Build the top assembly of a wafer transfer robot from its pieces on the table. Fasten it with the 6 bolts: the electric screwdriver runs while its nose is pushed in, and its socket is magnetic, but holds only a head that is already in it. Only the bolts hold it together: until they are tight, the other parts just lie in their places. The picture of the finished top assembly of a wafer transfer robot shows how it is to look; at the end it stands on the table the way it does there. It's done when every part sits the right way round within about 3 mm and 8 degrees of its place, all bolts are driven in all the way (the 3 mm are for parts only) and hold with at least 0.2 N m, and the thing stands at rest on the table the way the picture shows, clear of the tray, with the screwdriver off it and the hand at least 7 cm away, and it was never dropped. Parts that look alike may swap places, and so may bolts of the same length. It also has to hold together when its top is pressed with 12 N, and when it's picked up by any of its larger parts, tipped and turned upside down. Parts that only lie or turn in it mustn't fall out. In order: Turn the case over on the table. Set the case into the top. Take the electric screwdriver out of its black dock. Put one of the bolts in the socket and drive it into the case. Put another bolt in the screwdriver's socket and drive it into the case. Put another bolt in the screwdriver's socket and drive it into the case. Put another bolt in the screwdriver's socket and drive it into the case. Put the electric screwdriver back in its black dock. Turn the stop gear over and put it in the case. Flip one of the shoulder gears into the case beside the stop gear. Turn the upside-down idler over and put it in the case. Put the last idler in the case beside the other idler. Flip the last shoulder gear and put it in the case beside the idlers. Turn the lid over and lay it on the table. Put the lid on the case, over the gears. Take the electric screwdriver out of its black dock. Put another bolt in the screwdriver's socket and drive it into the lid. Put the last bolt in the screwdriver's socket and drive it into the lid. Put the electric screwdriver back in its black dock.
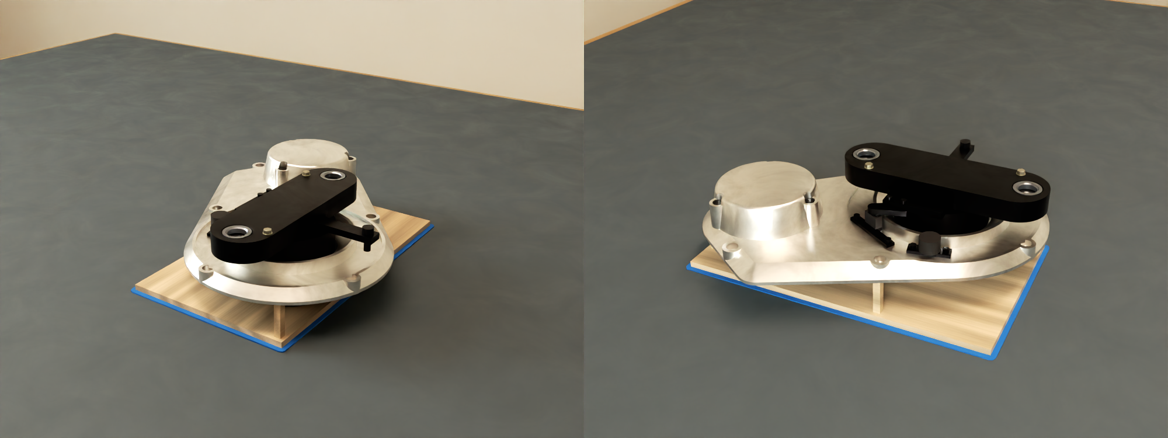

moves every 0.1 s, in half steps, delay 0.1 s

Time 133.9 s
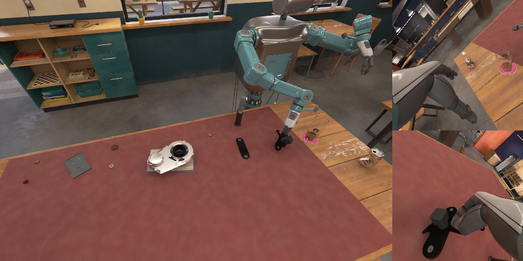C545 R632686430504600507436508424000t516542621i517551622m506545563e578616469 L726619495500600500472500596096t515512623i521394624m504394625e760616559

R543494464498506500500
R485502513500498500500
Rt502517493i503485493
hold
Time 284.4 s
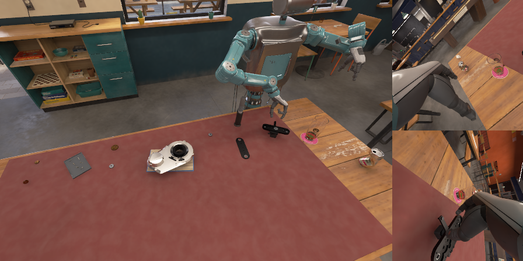C545 R628684465490592462599505485029t515516624i515577625m506544574e541616476 L715626488497600500478499598060t515506625i515405627m506456574e759615555

R487486491512464505500 L429554458499514508500t500480502i501520500m500500497
R487486487512464505500t500497500i500503500e496434496 L431554458499516508500t500488501i501511499m500500497
R487490487512464505500 L431552458499516506500t500487500i501512499m500500497
R485490487512464505500t500497500i500502500e508444495 L431552456499514506500t501489499i501509498
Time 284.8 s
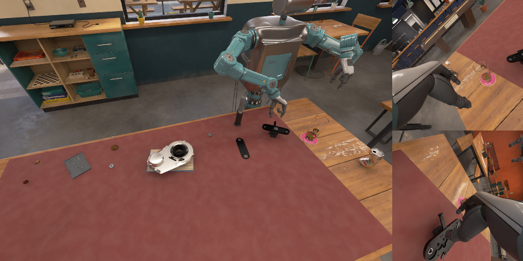C545 R625681463496594467599509512033t515514624i515580625m506544574e538605476 L700637479492600501489498599030t515486628i516425627m506456570e753622545

R483494487512464505500e502472498 L429552456499514508500t500498499i500500499m500500501
R483494487512464505500t500497500i500503500 L429552458499516508500t500506498i499490499m500500504
R485494489512462505500 L429552458499516506500t499518497i498478499m500500506
R485496489512462505500 L429552458499514506500t500494498i499504499
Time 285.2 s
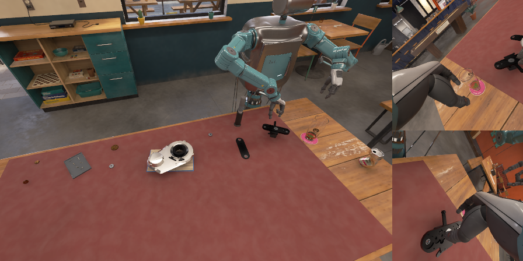C545 R622680461500597475592510538037t515511624i515583625m506544574e539597475 L685648470488599503501498600028t516483626i516424626m506457571e745630536

R485500491512462505500t500498500i500502500 L429552458499514508500t500494498i500506499
R485502489512462505500t500498500i500502500 L429554460497514508500t500504499i500497499
R485502489510462505500t500498500i500502500 L429552460497514508500
R485502489510464505500 L429552460499516508500t500502500i500498500
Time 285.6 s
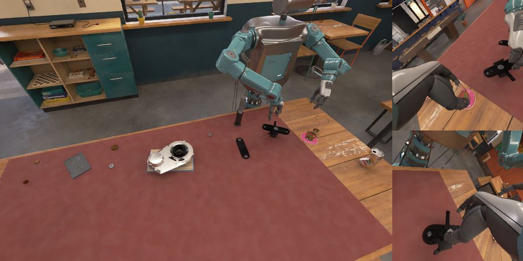C545 R619679459503599484578508563040t515509624i515585625m506544574e541601474 L670660461483599504511498599032t515486624i515421625m506456574e734636529

R485504489509464507500 L431552460499516506500t500501500i500499500
R485506489511464507500 L433554460499514506500t500502500i500498500
R487508487512464505500 L433554460497514508500i500495500
R489508487510464505500 L435554460497514508500
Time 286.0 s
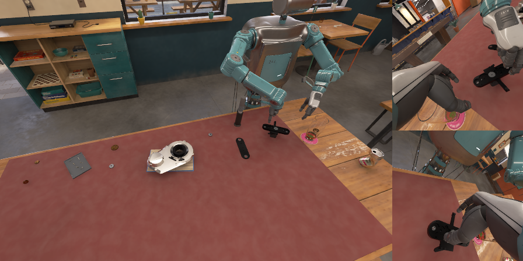C545 R616680457503600492558505581041t515508624i515586625m506544574e546605472 L655671453479598507522498597039t515490624i515416625m506456574e723641524

R489510489510466505500 L441554465499512506500e450506480
R491510491508470505500 L448548472499512506500t500501500
R493514493506478504500 L462538479
R494514496504486504500 L475526486498504504500
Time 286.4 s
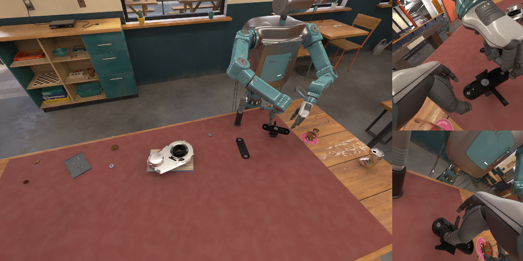C545 R614682455501600500537500593041t515508624i515586625m506544574e555608470 L643682446476597509532499595042t515492624i515414625m506456574e712643519

Re516500497 L489514491
R500504500500498500500
L500500500500500500500
hold
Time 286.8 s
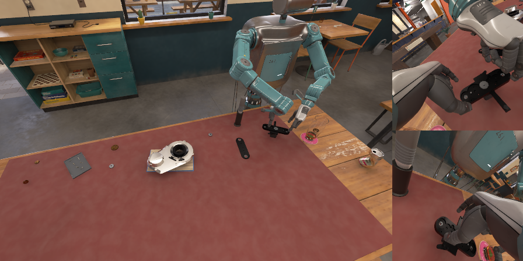C545 R613684454500600501533499594041t515508624i515586625m506544574e558609469 L640684445475596508533501595043t515493624i515414625m506456574e708643519

hold
hold
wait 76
R500502500 L500502500
R498514498 L496514500
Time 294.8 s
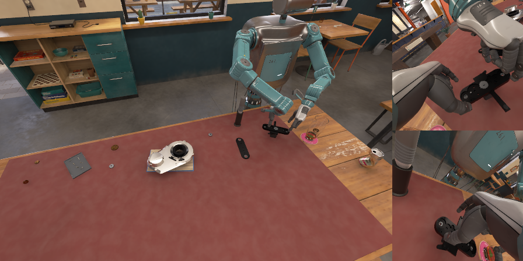C545 R613684454500600501533499594041t515508624i515586625m506544574e558609469 L640684445475596508533500594043t515493624i515414625m506456574e708643519

R498528498 L492528499
R498540498498500502500 L488540499500500498500
R500546496 L488546501
R500540496 L490538501
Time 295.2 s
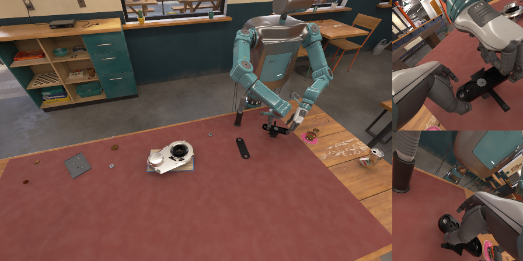C545 R613690454499600500533500594042t515508624i515586625m506544574e560612470 L638691445476597509533500594043t515493624i515414625m506456574e706645519

R500530500 L494528501
R500516500 L496516502
hold
hold
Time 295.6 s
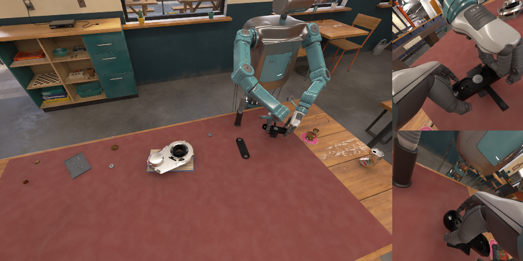C545 R613696454499600500533500594042t515508624i515586625m506544574e562616470 L637696445476597508533500595043t515493624i515414625m506456574e703647520

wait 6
Rt500501500i500498500 Li500501500
Rt500506500i500494500m500500499 Lt500495500i500505500m500500499
Rt501510500i501490500m500500497 Lt500489500i500511500m500500497
Rt500501500i500500501m500500501 Lt501483499i501517499
Rt500498500i500500501 Li501513499m500500497
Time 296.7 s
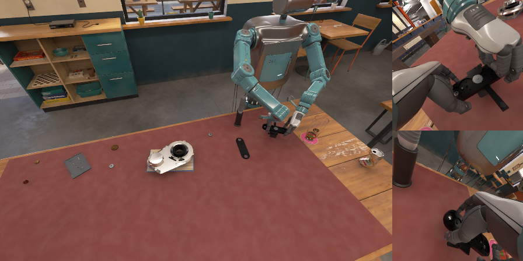C545 R613696454499600500533500594034t515513624i515580625m506544573e562616470 L637696445476597508533500595036t515489624i515419625m506456573e703647520

Rt500498500i500502500m500500502 Lt500504500i500495500m500500502
hold
Lt499506500i499493500
Lt500503500i500497500
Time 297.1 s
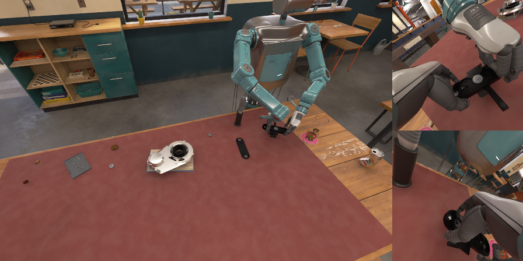C545 R613696454499600500533500594035t515512624i515580626m506544574e562616470 L637696445476597508533500595032t516486624i515421625m506457573e703647520

Lt500501500i499500500
Rt500502500i500499500 Lt500498500i500501500
Rt500506500i500494500m500500499 Lt500493500i500505500
Rt501511499i501489499m500500497 Lt500487499i501511499m500500497
Rt501514498i501487498 Lt501481497i502518497
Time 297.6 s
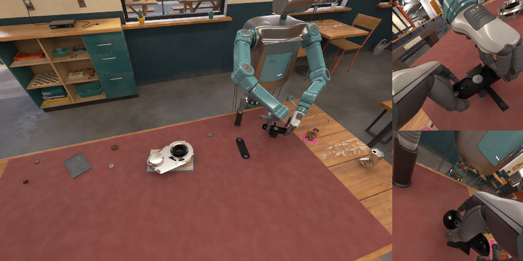C545 R613696454499600500533500594030t515516624i515577625m506544574e562616470 L637696445476597508533500595031t515485624i515421625m506456574e703647520

Rt501518497i501483497m500500497 Lt501485498i502514498m500500497
Rt501516497i501485497m500500497 Lt501483497i501515498m500500497
Rt501518497i502483497m500500497 Lt501482496i501516497m500500497
Ri502482497m500500497 Lt502479496i502519497m500500497
Rm500500497 Li502519496m500500497
